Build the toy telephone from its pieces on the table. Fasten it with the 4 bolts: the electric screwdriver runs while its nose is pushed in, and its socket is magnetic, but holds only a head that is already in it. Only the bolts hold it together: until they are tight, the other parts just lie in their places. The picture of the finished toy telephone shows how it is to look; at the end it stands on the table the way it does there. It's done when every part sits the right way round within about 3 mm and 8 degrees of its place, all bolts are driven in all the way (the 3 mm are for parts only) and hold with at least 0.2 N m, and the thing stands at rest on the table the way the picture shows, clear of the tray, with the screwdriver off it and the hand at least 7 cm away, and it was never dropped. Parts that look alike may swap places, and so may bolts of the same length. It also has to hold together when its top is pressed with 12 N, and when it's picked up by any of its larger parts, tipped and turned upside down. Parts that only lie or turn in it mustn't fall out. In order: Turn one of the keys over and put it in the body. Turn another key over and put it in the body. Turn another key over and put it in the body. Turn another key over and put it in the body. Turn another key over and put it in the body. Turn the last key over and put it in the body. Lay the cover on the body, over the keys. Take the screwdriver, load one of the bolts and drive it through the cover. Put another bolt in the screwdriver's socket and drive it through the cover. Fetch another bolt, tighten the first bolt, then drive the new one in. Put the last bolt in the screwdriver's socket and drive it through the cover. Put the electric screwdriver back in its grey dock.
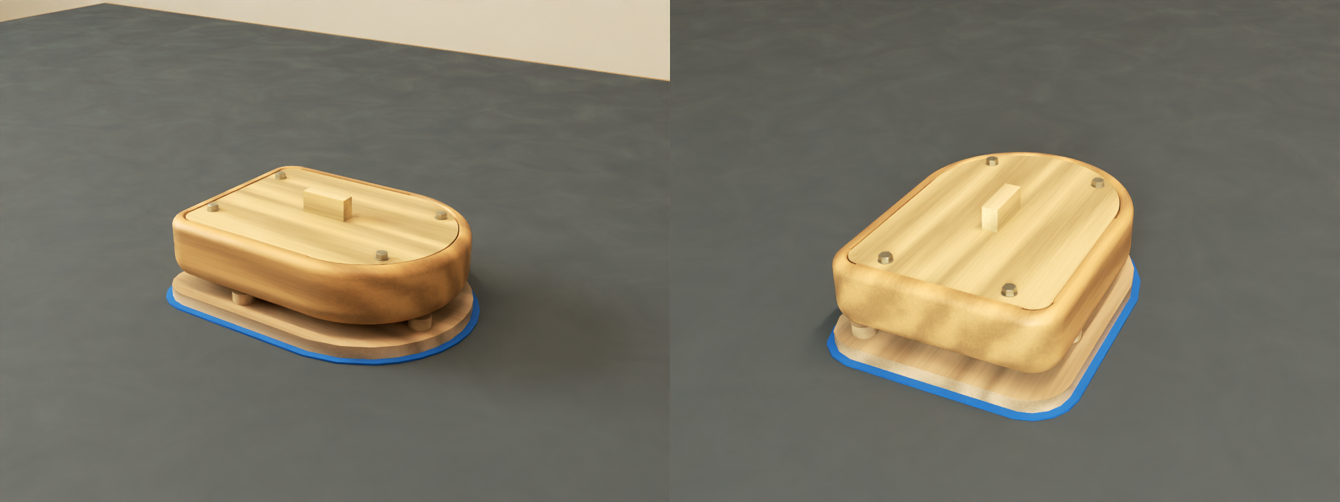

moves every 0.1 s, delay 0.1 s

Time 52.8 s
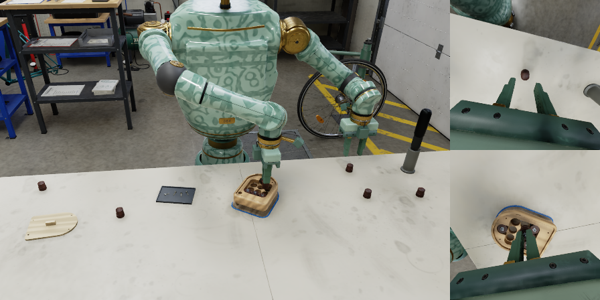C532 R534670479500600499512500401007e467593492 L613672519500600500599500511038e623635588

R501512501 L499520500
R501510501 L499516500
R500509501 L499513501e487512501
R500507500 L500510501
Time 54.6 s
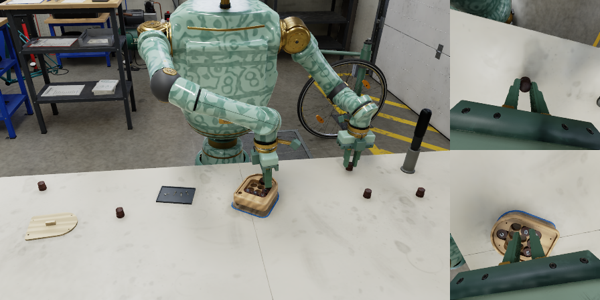C532 R536672479513599501512500401018e461598491 L612681518500600500599500510020e615643588

R515483500504500469500 L483479489498500515500
R515483500504500467500 L476480483498500521500
R515482501504500466500 L470482478497500526500e500500482
R514482501504500466500 L465482475496500529500
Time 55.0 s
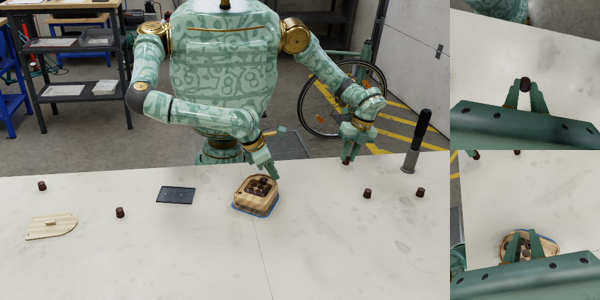C532 R543664479555583506512500401018e442609491 L605673513478598498597522510020e621639584

R513481500504500466500 L464481474496500530500e490510479
R513480499504500466500 L465481474497499530500
R512480499504501466500 L466482474497499531500e483514478
R510482500503501469500 L466482475496500531500
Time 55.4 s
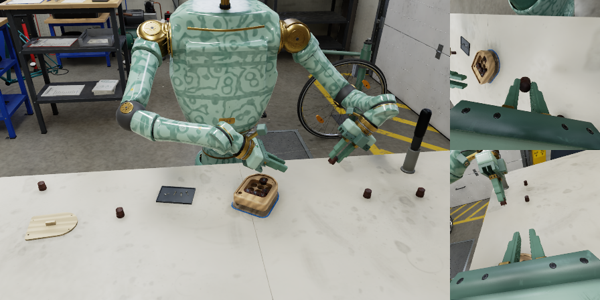C532 R549656479588546511512500401018e433627500 L590665502438578493578562509020e617642574

R507484499503501473500 L466481476496500530500
R505487500502501478500 L467480476496499530500e475515479
R503492501501501485500 L469479476496499530500
R502496501501500492500 L472480477497499527500
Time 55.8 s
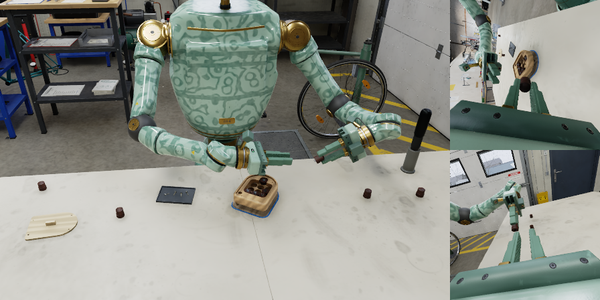C532 R552649479599507511511500401018e437644513 L575656490409541490541591504020e608649565

L475482480497500523500e473509481
R500499500 L481486486498500518500
L488491491499499512500
L494496495499499506500
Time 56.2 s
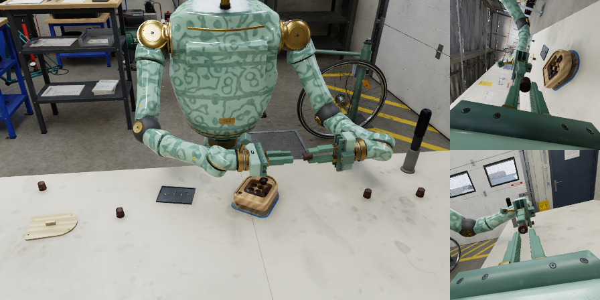C532 R552648479599500511511500401018e439646515 L564648482401506489506600500020e597652556

hold
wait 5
L500499501
hold
hold
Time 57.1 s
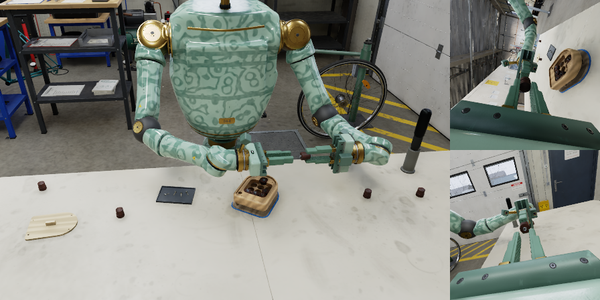C532 R552648479599500511511500401018e439646515 L563647480401500488501600499020e595653555

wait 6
R502500501
R505500502
R509499502
R511498502
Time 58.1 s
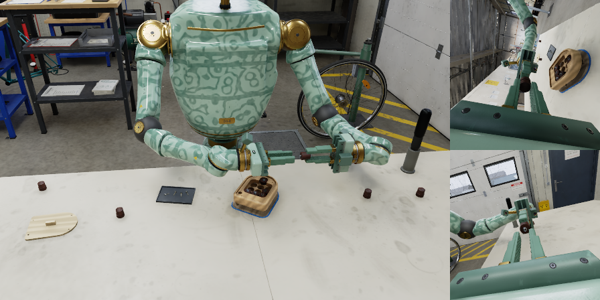C532 R554648479599500511511500401018e440646515 L563647480401500488501600499020e595653555

R511499502
R511500502
R508500502
R504500501500500500489
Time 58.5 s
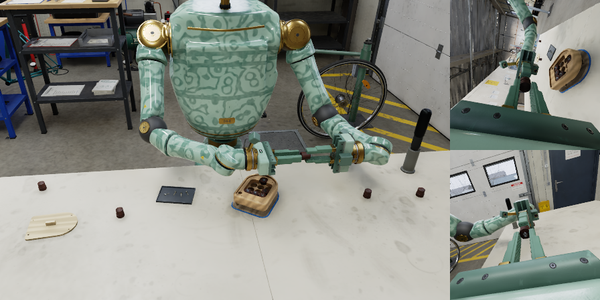C532 R559648480599500511511500401018e445645515 L563647480401500488501600499020e595653555

R502499501
R501499501500500500497
hold
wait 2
L499500500500500500515
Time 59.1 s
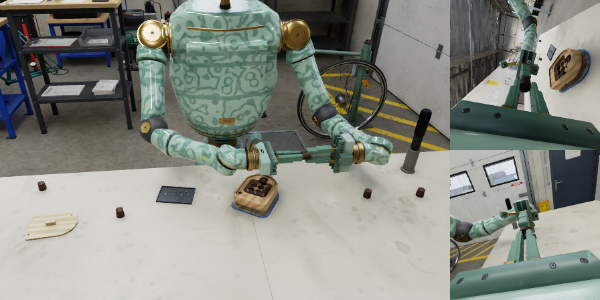C532 R560648480599500511511500401007e445645515 L563647480401500488500600499020e595653555

L499500500500500500512
hold
hold
hold
L502499501
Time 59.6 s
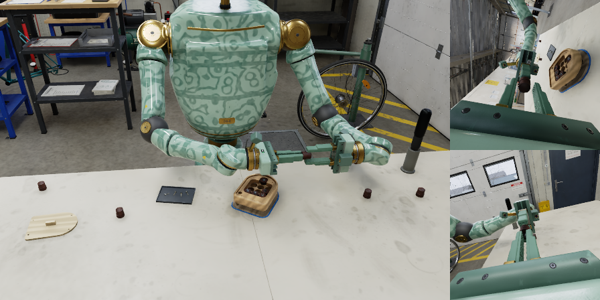C532 R560648480599500511511500401007e446645515 L563648480401500488500600499032e595653555

L506500502500500500506
R499501501500500503500 L513502502500500496500
R496503501499500507500 L519505502501500491500
R493505501498500513500 L525508502502500485500
